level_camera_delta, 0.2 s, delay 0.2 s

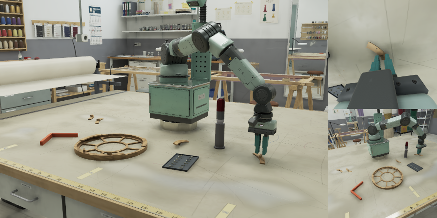R 376 431 1204, 0 100 0, 86 0 -51, 16. Camera 465, 0 22 98, 100 0 0

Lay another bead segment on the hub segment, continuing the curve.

R499511500500500500501
